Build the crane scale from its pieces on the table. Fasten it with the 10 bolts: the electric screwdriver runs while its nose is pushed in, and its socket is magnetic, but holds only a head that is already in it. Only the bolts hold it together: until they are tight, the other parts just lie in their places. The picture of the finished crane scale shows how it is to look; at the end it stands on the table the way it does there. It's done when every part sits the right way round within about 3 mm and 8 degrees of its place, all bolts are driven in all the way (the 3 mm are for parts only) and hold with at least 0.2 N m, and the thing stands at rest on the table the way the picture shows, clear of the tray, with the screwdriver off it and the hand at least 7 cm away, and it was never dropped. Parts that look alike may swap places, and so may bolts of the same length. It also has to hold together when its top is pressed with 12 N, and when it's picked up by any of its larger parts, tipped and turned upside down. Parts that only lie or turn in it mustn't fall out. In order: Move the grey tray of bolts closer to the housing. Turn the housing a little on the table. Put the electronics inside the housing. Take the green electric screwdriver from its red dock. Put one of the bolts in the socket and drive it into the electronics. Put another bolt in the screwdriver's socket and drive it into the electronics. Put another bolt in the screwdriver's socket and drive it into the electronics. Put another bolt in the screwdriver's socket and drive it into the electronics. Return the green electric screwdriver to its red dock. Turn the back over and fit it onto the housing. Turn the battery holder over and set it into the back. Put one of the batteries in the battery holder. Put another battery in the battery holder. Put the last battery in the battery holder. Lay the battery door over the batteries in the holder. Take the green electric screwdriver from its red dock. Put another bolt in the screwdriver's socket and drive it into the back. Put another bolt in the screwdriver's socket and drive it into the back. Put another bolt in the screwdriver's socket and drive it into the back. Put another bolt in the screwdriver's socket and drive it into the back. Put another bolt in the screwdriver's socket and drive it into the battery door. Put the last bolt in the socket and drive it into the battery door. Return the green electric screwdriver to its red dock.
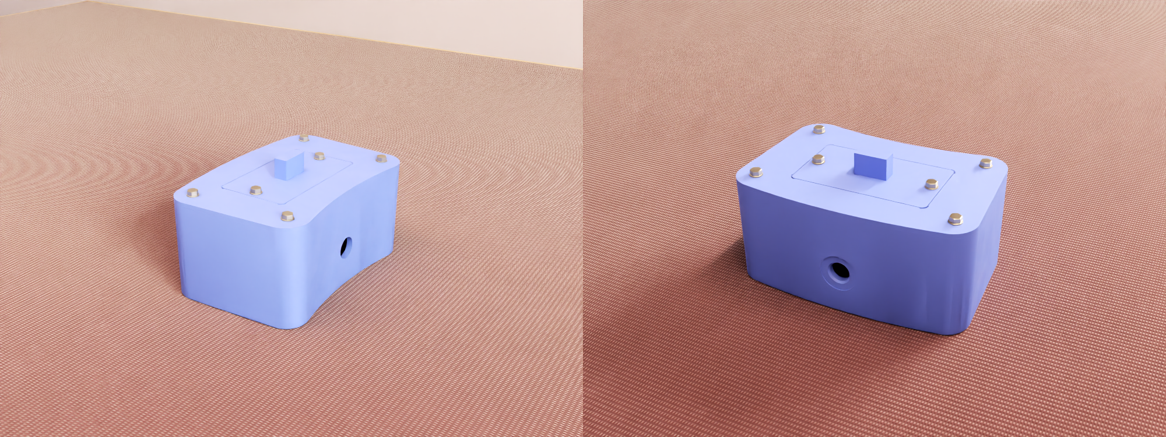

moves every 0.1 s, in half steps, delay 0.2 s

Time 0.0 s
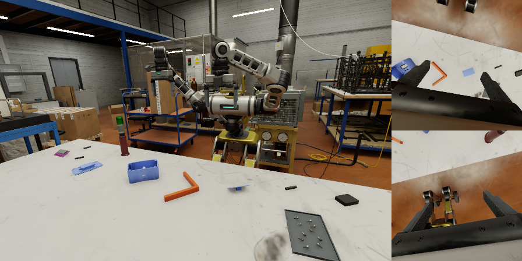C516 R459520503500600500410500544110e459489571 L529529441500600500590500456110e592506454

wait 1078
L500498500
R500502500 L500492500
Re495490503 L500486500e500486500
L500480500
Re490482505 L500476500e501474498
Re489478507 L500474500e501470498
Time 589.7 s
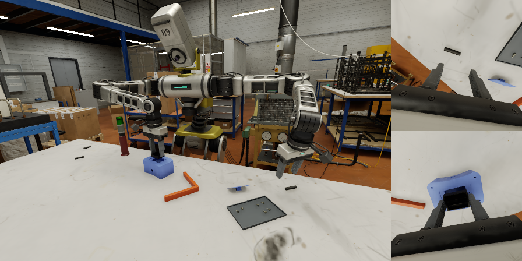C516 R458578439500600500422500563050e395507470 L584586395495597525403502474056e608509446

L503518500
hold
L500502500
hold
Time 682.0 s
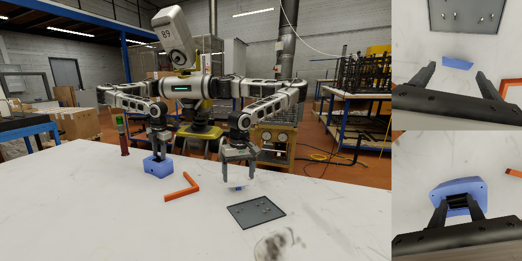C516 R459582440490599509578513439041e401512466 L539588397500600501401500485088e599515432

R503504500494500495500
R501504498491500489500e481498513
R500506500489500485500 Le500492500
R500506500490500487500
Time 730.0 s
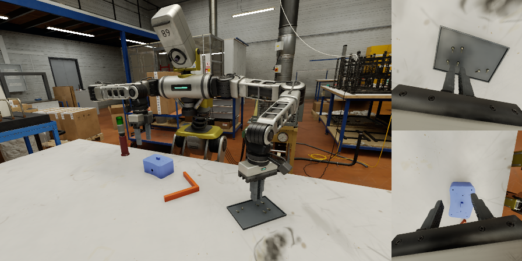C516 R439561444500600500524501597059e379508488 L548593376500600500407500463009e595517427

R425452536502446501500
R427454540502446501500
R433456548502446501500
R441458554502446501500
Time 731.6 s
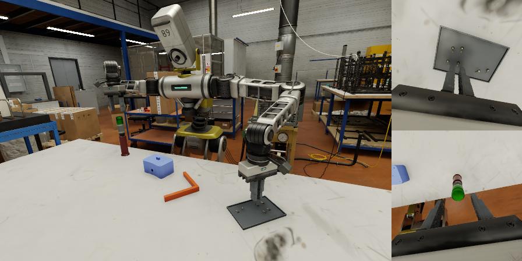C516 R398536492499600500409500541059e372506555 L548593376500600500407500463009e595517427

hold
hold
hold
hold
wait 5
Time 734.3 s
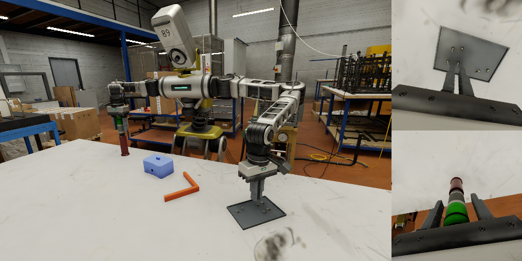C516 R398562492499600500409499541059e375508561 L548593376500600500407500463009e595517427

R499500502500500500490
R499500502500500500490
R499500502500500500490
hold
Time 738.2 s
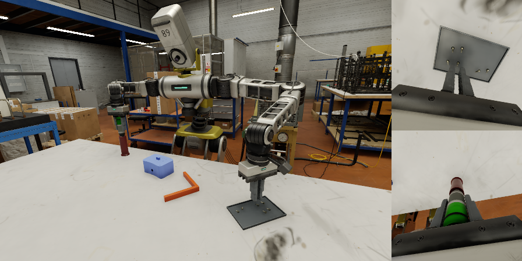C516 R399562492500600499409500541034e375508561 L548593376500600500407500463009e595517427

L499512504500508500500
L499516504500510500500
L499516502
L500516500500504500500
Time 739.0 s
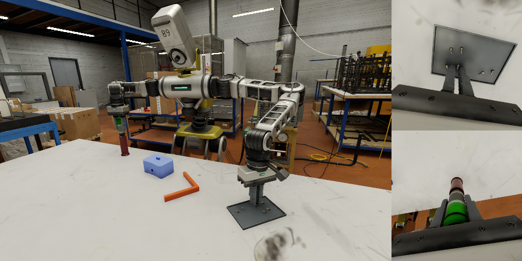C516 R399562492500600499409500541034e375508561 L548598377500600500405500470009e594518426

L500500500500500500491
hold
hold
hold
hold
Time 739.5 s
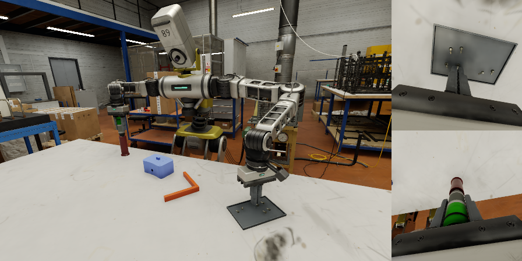C516 R399562492500600499409500541034e375508561 L548598377500600500405500470002e594518426

hold
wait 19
R499492502 L500494500
R499480502 L500482500
R499462502 L493468499497504500500
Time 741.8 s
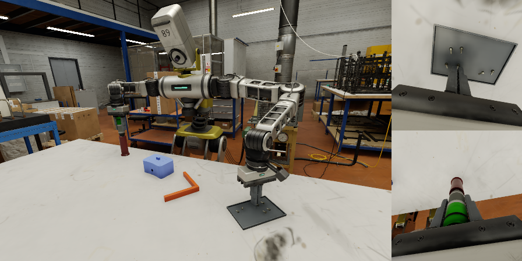C516 R398562492500600500409500541034e375508561 L548598377500600500405500470002e594518426

R500446500 L485460495494508500500
R502436501 L468462486489522501500
R502432501 L449470477482536500500
R502432501 L431478473474548499500
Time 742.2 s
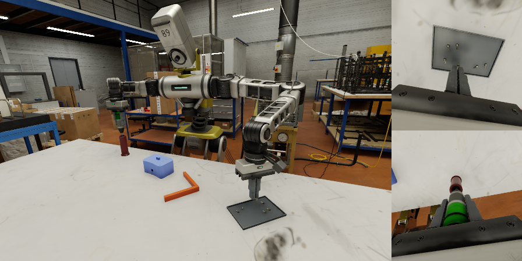C516 R398551493500600500409500541034e375507560 L544590375500600496403499477002e594516427

R500432500 L421484469470552501500
R503434497 L418486470469554503500
R504438493 L417486468471556504500e476500479
R514448483500496500500 L415486470472556508500
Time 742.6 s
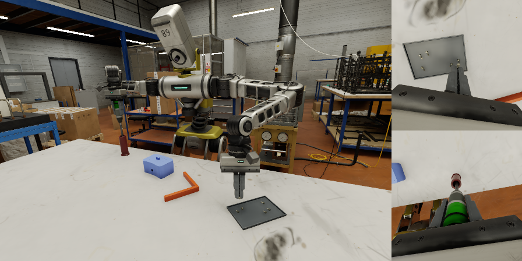C516 R399537493500600500409500541034e373506556 L529586369494597476401498515002e590518423

R530462471500494500500e482480440 L415484470474554512500
R547478454500490500500 L417486474474554515500
R562490440500488500500 L416486478476554519500
R571502432501486498500e491476384 L420488489478554520500
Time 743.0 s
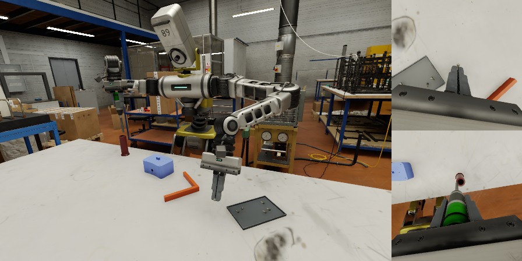C516 R405529487499600500407499537034e369502543 L510583363475590464416498554002e585518419

R577506429500486500500 L426488500478556520500
R579506428498486499500 L438490518481556523500
R581508430498484499500e522482385 L446494536485554527500
R578508427498484499500 L455498553488554529500
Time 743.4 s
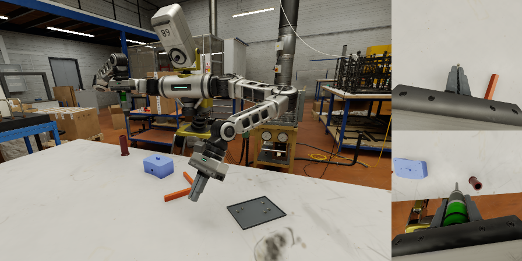C516 R420530472499600500404499527034e369498516 L494581363447578467445498583002e583521418

R576506426498486499500e541468399 L461500567491556529500
R576506426498486499500e548464410 L471502578492556528500
R575506430498486499500 L477502586494556529500
R575508430498484499500 L481504594495556530500
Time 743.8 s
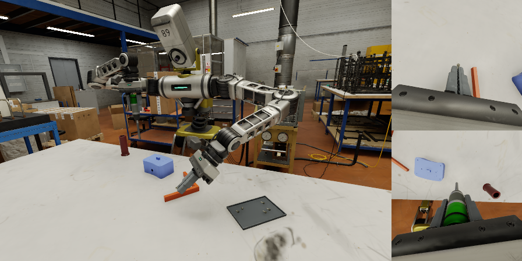C516 R437531457500600500401500517034e377492494 L486580377423563488482496598002e586525421

R574506429498484499500 L479500595500556531500
R575508427498484499500 L480500598505556531500
R578506427498486499500e575492430 L482498595509556529500
R579506426498486499500 L483498594511556528500
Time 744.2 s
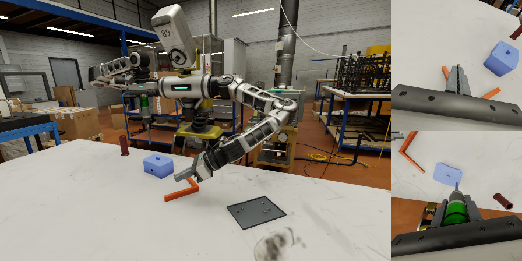C516 R453533442500600500400500505034e391491476 L482581397413544522523497597002e586535424

R578504424497484500500 L483498588511554528500
R573504426498484499500 L487502571509544523500
R570502431498486499500 L493504554507532516500
R554504446498490499500 L497502531504518508500
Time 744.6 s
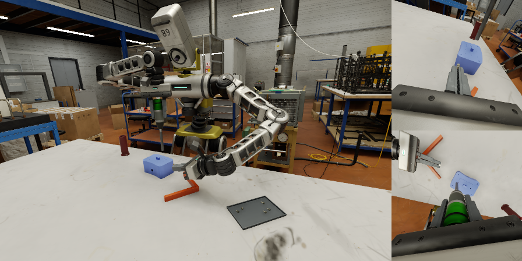C516 R470535426500600500400500494034e409491463 L478581415421524557558498581002e577544423

R535502462497492500500 L500502513500508503500
R517500477
hold
hold
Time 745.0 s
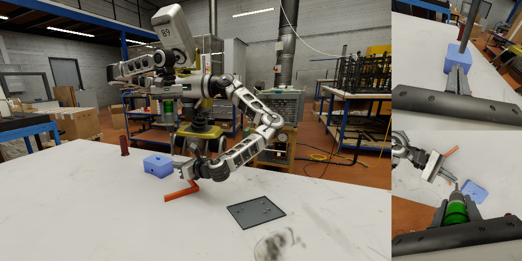C516 R479536418500600500401500488034e420491459 L478581419426520564565499576002e575546423

hold
hold
R500498500
hold
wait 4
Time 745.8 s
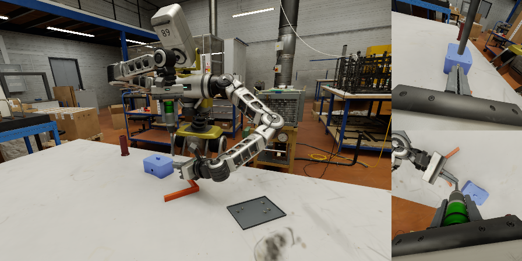C516 R479536417500600499401500488034e420491459 L478581419426521563565499576002e575546423

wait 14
R500500500
R500506503
R500512506
R499518507
R499520507
R499516504
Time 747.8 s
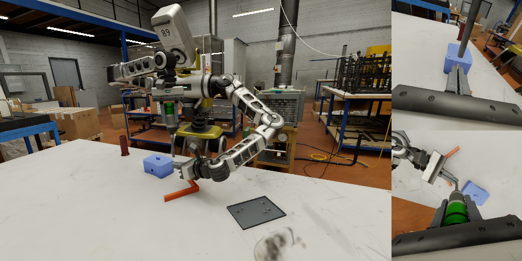C516 R479538418500600499401500488034e419492459 L478581419426521563565499576002e575546423

R500510503
R500504500
hold
hold
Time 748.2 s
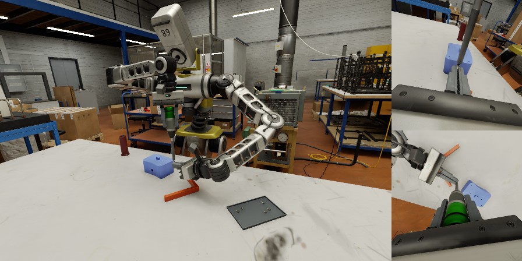C516 R478541419500600499401500488034e418494459 L478581419426521563565499576002e575546423

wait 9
R500500500
R500504500
R500508500500502500500
R500504500500516500500
R500500500500532500500 L499498502
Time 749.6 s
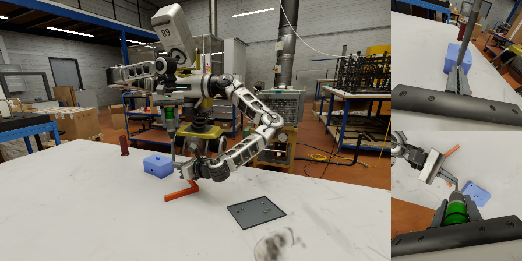C516 R478542419500600499401500488034e418494458 L478581419426521563565499576002e575546423

R500498500500538500500
R502498501500540500500
R502500501498540499500
R502500501498538499500
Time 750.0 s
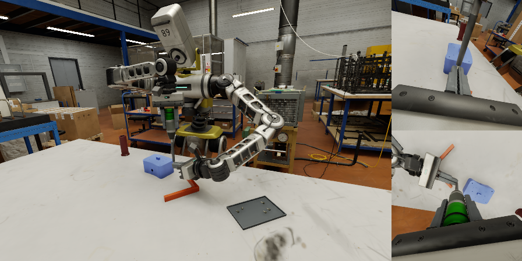C516 R478542419500600500401500511034e419494458 L478581419426521563565499576002e575546423

R500498500500538497500 L500500500
R500498500501540498500
R502498501500540500500
R502498501500538500500
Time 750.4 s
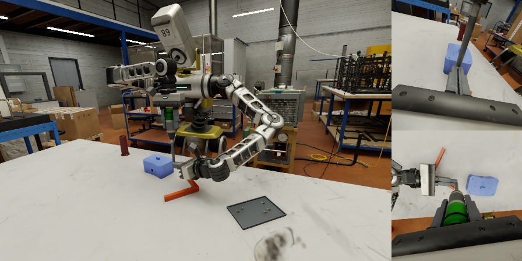C516 R478543419500600500408500539034e418493459 L478581419426521564565499576001e575546423

R502498501500538497500
R500498500500540497500e499490504
R500498500501540498500 Le501496496
R502498501501538498500
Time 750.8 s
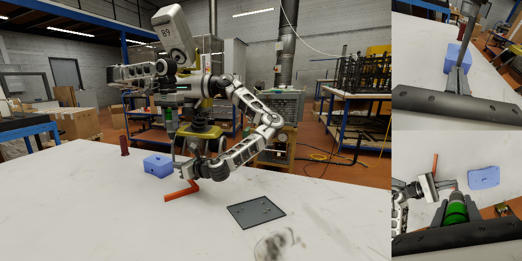C516 R478543419500600499423500564034e418492459 L478581419426521564565499576001e575546423

R502498501500538500500
R502500501500536500500
R502502501501516498500
R502504501501494498500
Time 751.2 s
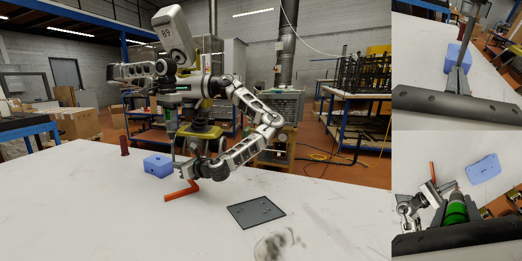C516 R478543419499600499445500583034e419490459 L478581419426521564565500576002e575545423

hold
R502502501500494497500
hold
hold
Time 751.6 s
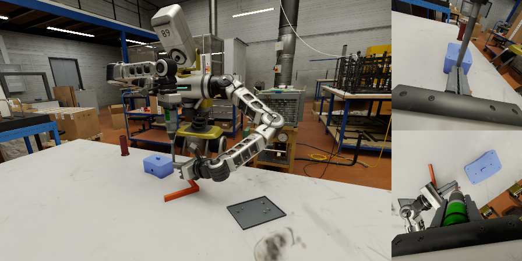C516 R478543419499600499445500584034e419491459 L478581419426521563565499576002e575545423

R502502501501500498500
hold
hold
hold
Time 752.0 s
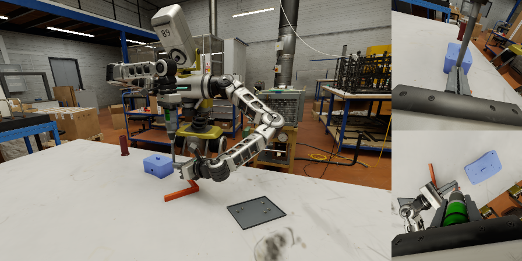C516 R478543419500600499444500583034e418491459 L478581419426521563565499576002e575545423

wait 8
L500498500502500501540
L500498500502500501540
R500500500 L500502500500500500540
L502504501500500500540
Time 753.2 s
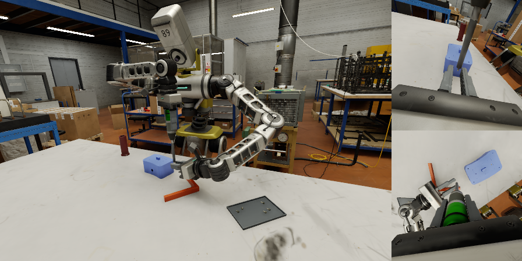C516 R479544419500600500444500583034e418491459 L478581419426520564565500576042e575545423

L502502501501500498540
R498496499499500502500 L500502500501500498518
hold
R500498500
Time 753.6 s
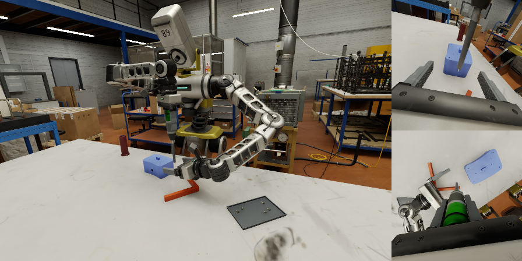C516 R478543419500600500444500583034e418491459 L478581419426520564565499576100e575545423

R500496500
R500490500
R499482502 L500500503
R495476503500494500500 L496502505498500499500
R485476505500486500500 L490506512494502495500
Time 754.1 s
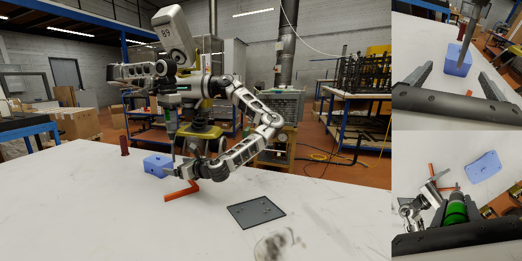C516 R478542419500600499444500583034e418490459 L478581419426521564565499576100e575545423

R471486509500472500500 L475512523488508487500
R459498515500458500500 L462518536481510482490
R450508518500450500500 L455524546480510480500
R450512518500450500500 L458526546485508484500
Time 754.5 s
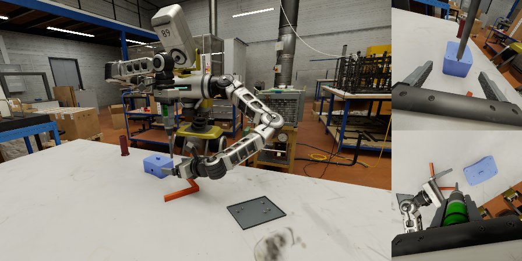C516 R474539420500600499432501574034e413490462 L474583422430529565568499574100e572545421

R457510516502456501500 L466522537491506489500
R468506512502468501500 L474518528
R484504507500482500500 L483510517
R493500502500492500500 L491506511
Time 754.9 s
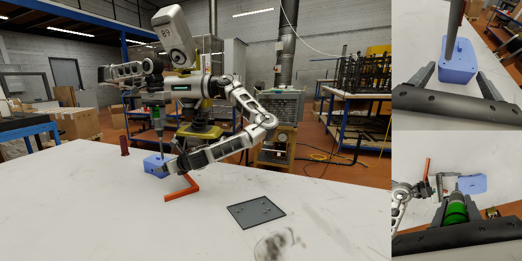C516 R464541424500600499411500546034e404493465 L466588431437542565571499570090e566546418

R499498502
L500502500500500500460
L500500500500500500460
L498500499500500500490
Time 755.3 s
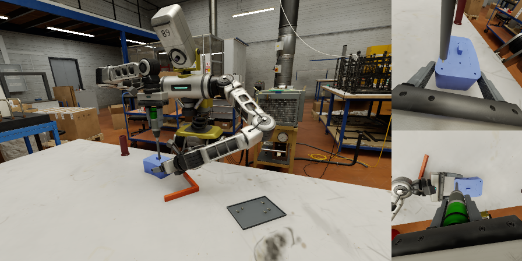C516 R463542425500600500409500541034e403493466 L464589433437542565571499570090e565546419

L498500499500500500490
L498500499500498500490
hold
L500500500
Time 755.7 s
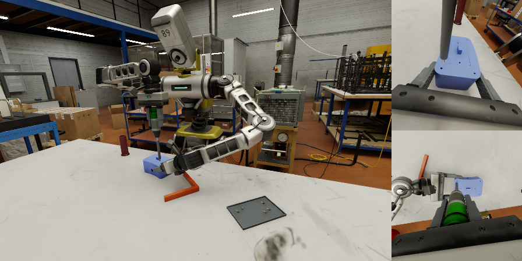C516 R463542425500600500409500541034e404493466 L464589433437542565572499570081e565546419

L500500500500500500500
hold
hold
hold
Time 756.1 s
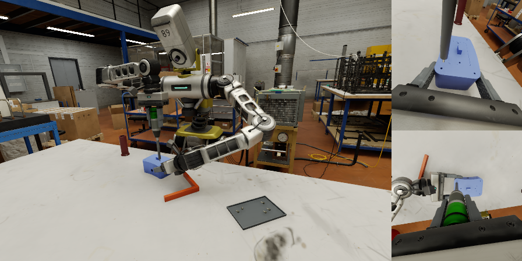C516 R463542425500600500409500541034e403493466 L464589433437542565571499570081e565546419

hold
hold
hold
hold
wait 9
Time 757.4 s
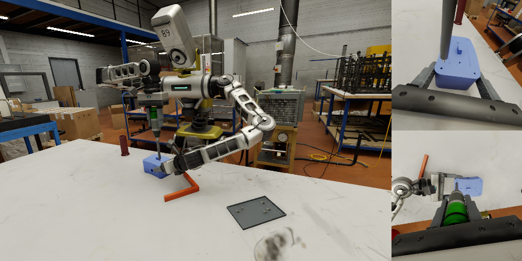C516 R463542425500600500409500541034e404493466 L464589433437542565571499570081e565546419

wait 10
R500500500
R500504500 L500502500
R498508499
R498512499 L503504500
R498514499 L503506500
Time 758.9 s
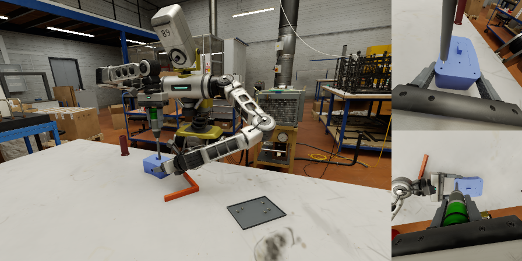C516 R463543425500600500409500541034e403494466 L464589433437542565571499570081e565546419

R498510499
R498504499
hold
R500500500
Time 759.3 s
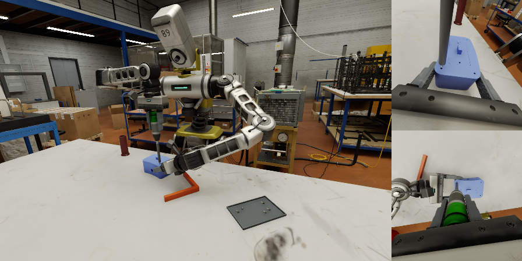C516 R462545424500600499409500541034e403495466 L464589433436542565571500570081e565546419

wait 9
R500500500
R500504500
R500506500
R500506500
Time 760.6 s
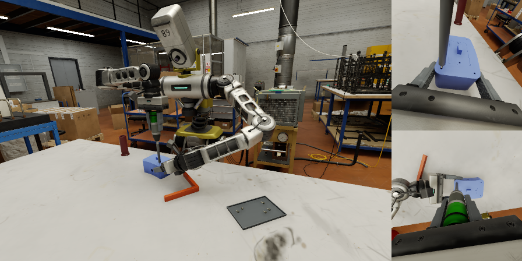C516 R462546425500600499409500541034e403495466 L464589433436542565571500570081e565546419

R500504500
R500504500
R500504500
R500504500
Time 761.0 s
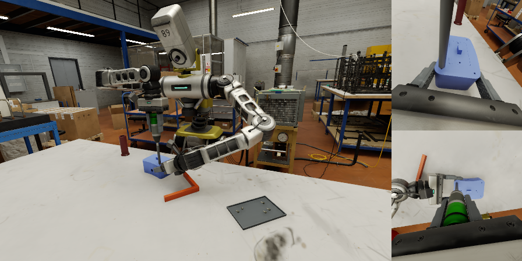C516 R462547425500600499409500541034e403496465 L464589433436542565571500570081e565546419

R500506500500500500500
R501508498
hold
R500508500
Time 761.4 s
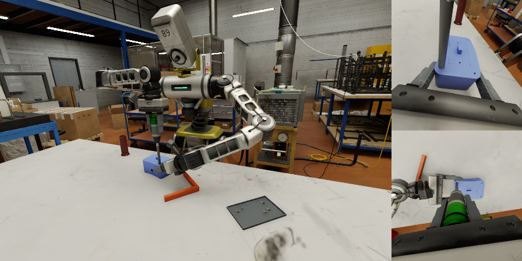C516 R462548425500600499409500541034e403496465 L464589433436542565571500570081e565546419

R500508500
hold
hold
R500508500
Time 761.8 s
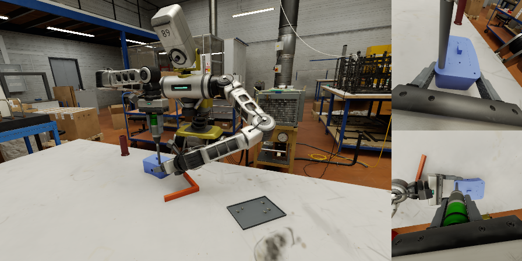C516 R462548425500600499409500541034e403496465 L464589433436542565571500570081e565546419

hold
hold
R500508500
R500510500
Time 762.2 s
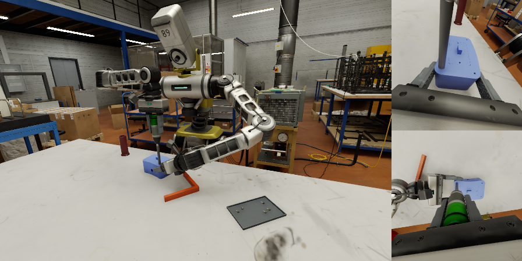C516 R462548425500600499409500541034e403496465 L464589433436542565571500570081e565546419

hold
hold
hold
hold
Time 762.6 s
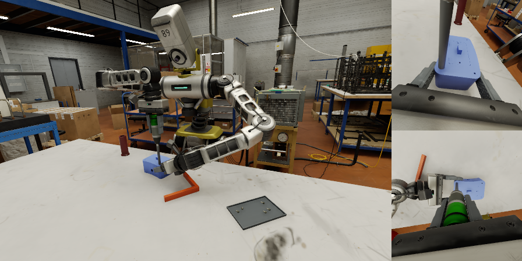C516 R462549425500600499409500541034e403496465 L464589433436542565571500570081e565546419

hold
R501510498
hold
hold
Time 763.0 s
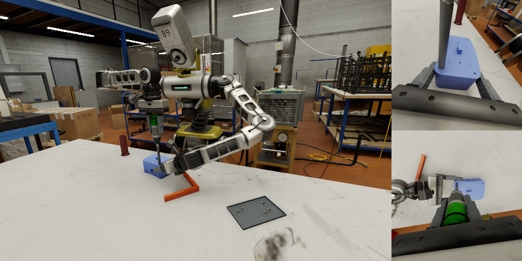C516 R462549425500600499409500541034e403497465 L464589433436542565571500570081e565546419

R500508500
hold
hold
hold
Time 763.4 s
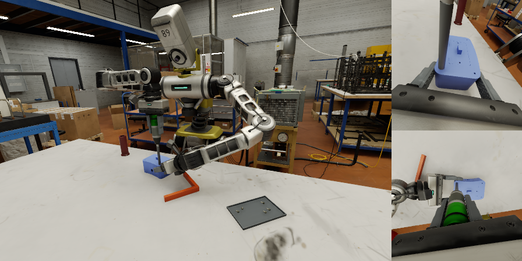C516 R462549425499600499409500541034e403497465 L464589433436542565571500570081e565546419

R500510500
hold
hold
hold
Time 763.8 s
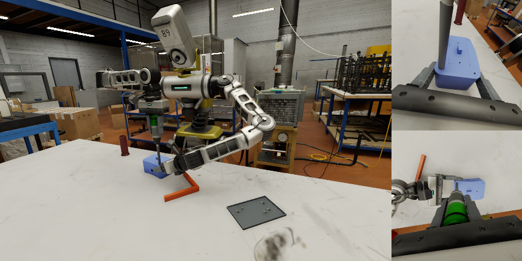C516 R462549425500600499409500541034e403497465 L464589433436542565571500570081e565546419

hold
hold
hold
R500510500
